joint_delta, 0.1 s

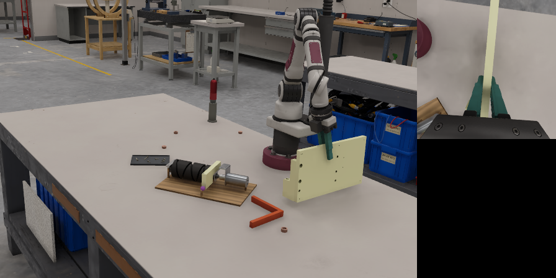R joints -58 19 115 2 62 30, 124 309 159, -26 6 -96, 2 100 5, 14. Camera 1306 1280 699, -56 -77 -32, -81 58 4

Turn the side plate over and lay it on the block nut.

R556446538533486457487
